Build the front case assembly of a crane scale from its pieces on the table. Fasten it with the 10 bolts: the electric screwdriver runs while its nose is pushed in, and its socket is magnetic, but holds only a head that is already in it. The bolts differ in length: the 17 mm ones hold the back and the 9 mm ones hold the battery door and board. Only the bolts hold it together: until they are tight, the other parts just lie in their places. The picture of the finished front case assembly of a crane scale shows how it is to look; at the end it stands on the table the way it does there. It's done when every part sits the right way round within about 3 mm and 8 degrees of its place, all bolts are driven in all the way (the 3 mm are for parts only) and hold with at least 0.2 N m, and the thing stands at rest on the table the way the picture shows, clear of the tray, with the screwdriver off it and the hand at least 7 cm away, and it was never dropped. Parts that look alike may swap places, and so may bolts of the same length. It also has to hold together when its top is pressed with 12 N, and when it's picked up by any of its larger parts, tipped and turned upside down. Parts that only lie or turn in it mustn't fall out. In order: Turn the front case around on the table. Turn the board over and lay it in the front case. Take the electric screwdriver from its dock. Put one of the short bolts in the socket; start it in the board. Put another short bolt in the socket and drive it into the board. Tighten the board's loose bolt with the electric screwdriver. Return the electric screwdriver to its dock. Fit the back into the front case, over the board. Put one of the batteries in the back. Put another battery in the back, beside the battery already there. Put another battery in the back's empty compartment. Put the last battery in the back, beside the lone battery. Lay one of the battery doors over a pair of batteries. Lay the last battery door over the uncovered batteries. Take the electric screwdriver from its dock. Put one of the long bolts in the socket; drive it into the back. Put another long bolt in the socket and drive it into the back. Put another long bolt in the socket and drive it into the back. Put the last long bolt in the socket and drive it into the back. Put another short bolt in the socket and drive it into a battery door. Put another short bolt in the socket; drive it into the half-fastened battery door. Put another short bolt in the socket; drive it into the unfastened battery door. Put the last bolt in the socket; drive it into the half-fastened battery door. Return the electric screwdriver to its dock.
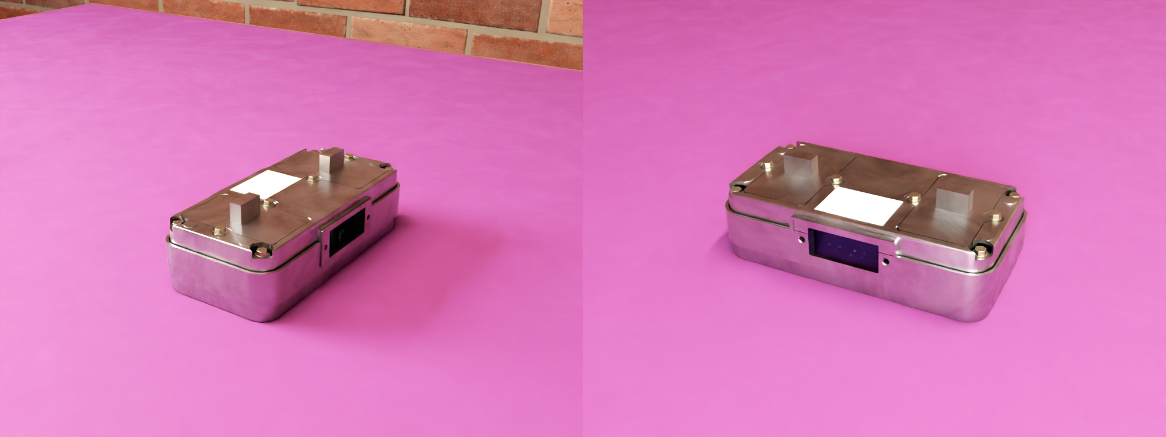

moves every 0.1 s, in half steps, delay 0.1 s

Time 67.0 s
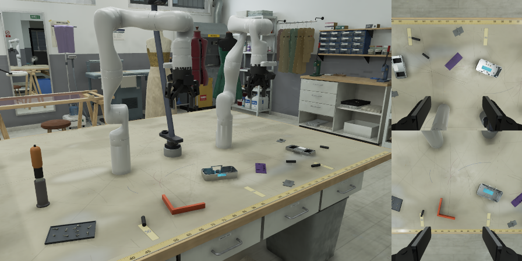C516 R485562551499600498581502558086e409479579 L570564617501600499419501442085e554476694

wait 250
R506508505500506500500 L504506497500490500500
R515520510500516500500 L507516495500478500500
R526536520500528500500e522502498 L514530491500464500500e505502487
R534550526500538500500e532500508 L518538487500450500500e498502478
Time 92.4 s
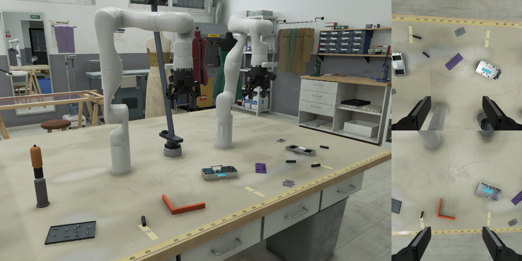C516 R487565552499600498586502551086e412479578 L571566617501600499426501433085e555477693

R540554532500542500500e539500511 L520542488502444501500e499502472
R538556531500544500500e541502512 L518540487501446503500
R540556532498544499500e542502515 L516538486500448504500e503504472
R540556532498546499500e545504517 L515538488501448507500
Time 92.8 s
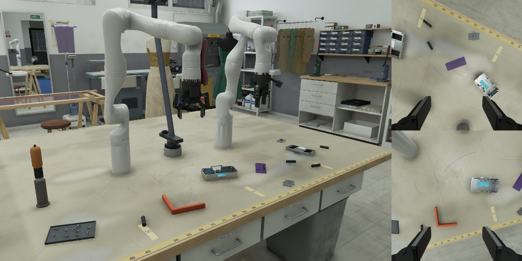C516 R495577558498600499598502521086e421480579 L575575614500600501458501409085e556478686

R541556535501546498500e547504518 L517536489502450510500
R542556533499546497500e549506519 L518536487502450514500
R543558534499546497500e552508522 L516536486501450521500
R544558536499546497500e557510525 L515534488500452527500
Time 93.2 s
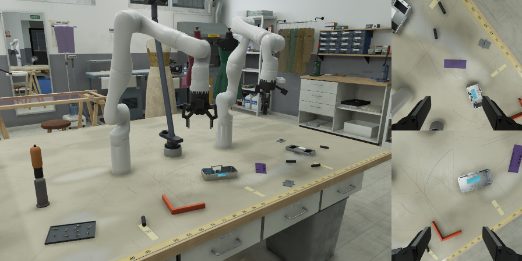C516 R503589565498600499599502487086e433481583 L578583611490600501496501400085e562480680

R544562536500548500500e565514531 L514534487494454533500
R548564538500552500500e569518540 L514534487491454538500
R550570539498554499500e574522548 L511532488486456545500
R550572542499556497500e576526557 L511528488481460551500
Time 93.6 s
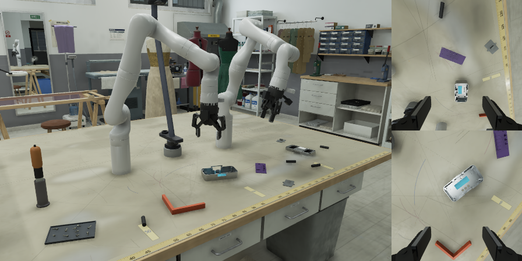C516 R512603573497600501587503451086e449485591 L580591608467594490530501405085e573483679

R552574543499558497500e579534566 L510524489476464551500
R553574541498558499500e580542571 L508520488473468547500
R553574541498556499500e577546565 L506514489475476539500
R550572537499554497500 L505510494482484527500
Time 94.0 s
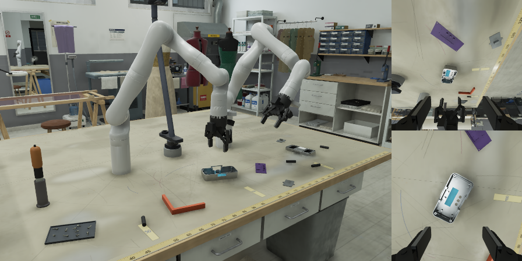C516 R523619582497600501558502419086e466494605 L582596606443574465553501415085e590490682

R545566535501548498500 L504504497488492514500
R538560531501540498500 L500500500495496506500
R525550522501526498500
R514538512499514497500
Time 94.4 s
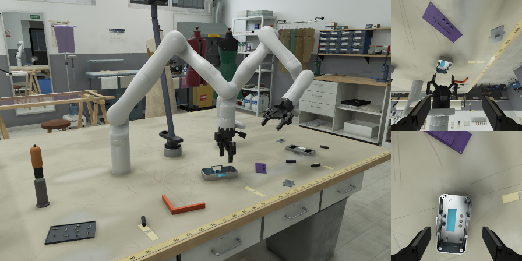C516 R532633589498600502528502404086e477503610 L583597605438565456558501419085e594492684

R505520503
R501508503
hold
hold
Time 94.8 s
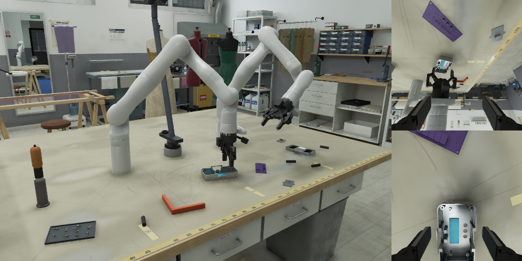C516 R533637590499600501524501403086e478505611 L582597605438565456558501419085e594492684

hold
hold
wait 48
R500508500
R500518500
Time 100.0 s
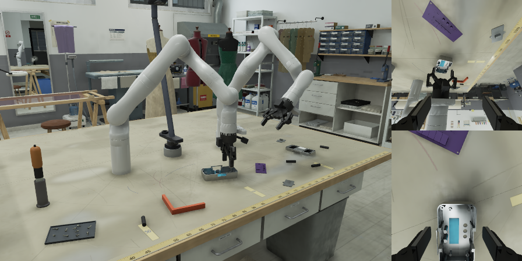C516 R533637590500600501524501403086e478505611 L582597605438565456558501419085e594492684

R500528500
R501526498502502501500
R500524500
R501520498
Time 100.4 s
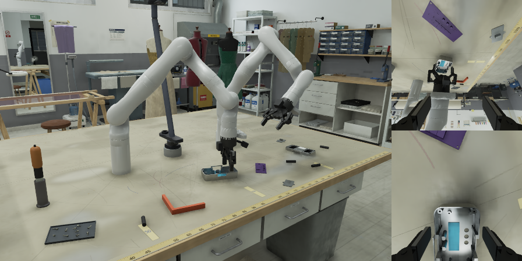C516 R533643590499600502523502403086e482508610 L582597605438565456558501419085e594492684

R500518500
R499514497
R500510500
hold
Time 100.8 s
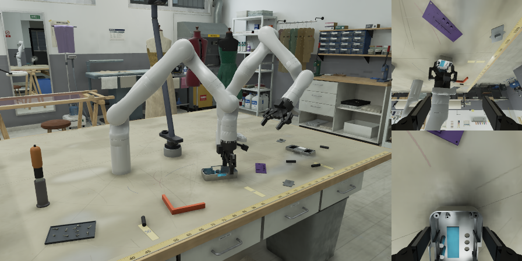C516 R533646590499600502524502403086e483510609 L582597605438565456558501419085e594492684

R500502500
hold
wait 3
Re495494470
hold
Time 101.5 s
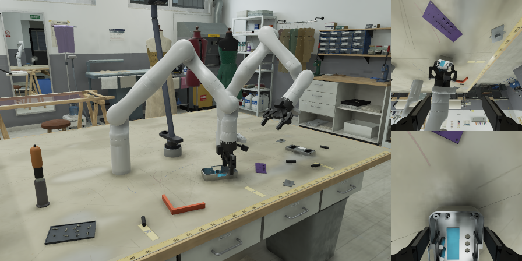C516 R533646590499600502524502403086e483509607 L582597605438565456558501419085e594492684

hold
R501500503500500500486
hold
hold
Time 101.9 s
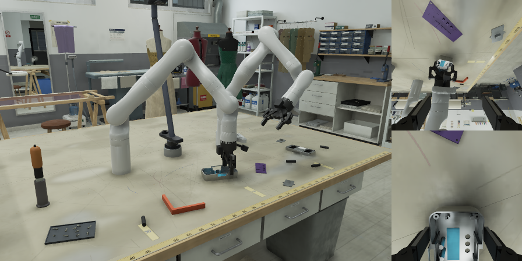C516 R533646590499600502523502403086e483509606 L582597605438565456558501419085e594492684

hold
hold
hold
hold
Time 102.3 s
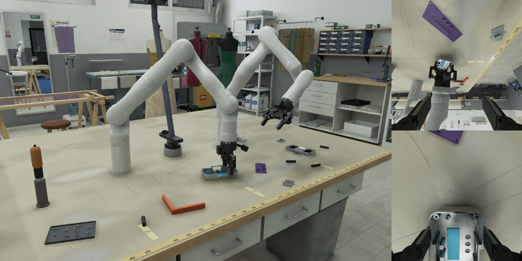C516 R533646590499600502523502403079e483509606 L582597605438565456558501419085e594492684

R500498500500500500490
R499494502
R500490500
R501486498
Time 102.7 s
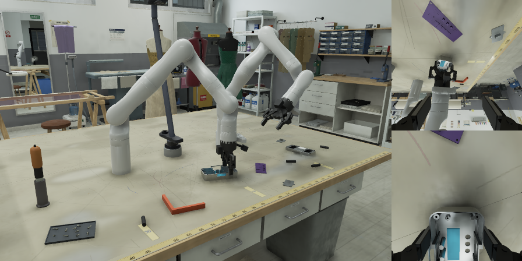C516 R533645590499600502524502403079e482508606 L582597605438565456558501419085e594492684

hold
R500496500
hold
hold
Re497498467
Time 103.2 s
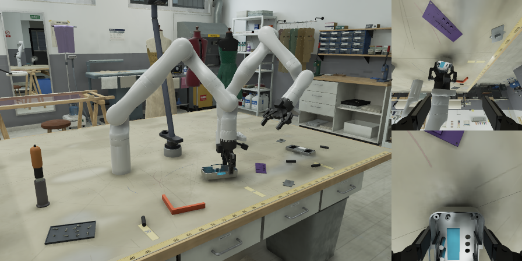C516 R533644590499600502523502403079e482508606 L582597605438565456558501419085e594492684

hold
hold
hold
R500498500500498500500
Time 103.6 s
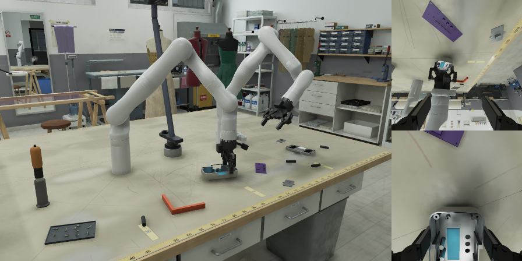C516 R533644590499600502523502403079e481507602 L582597605438565456558501419085e594492684

R497500501500488500500
R493500501499478502500
R487500503499464502500
R486498502500452500500
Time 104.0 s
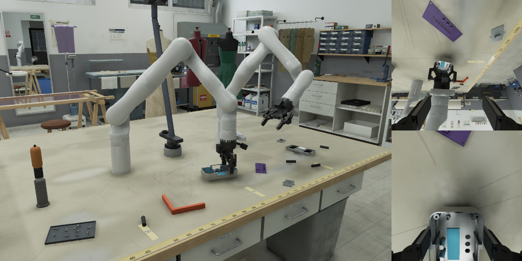C516 R532644590499600502532502405079e481507601 L582597605438565456558501419085e594492684

R483498502500442500500
R483498502502438501500
R482500504502438501500
R482500504500440500500
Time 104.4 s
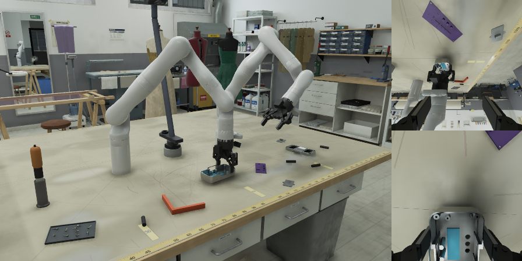C516 R529644590498600501572502430079e478505594 L582597605438565456558501419085e594492684

R481500506499438502500
R482500504499438502500
R480500503502438501500
R480498503502438501500
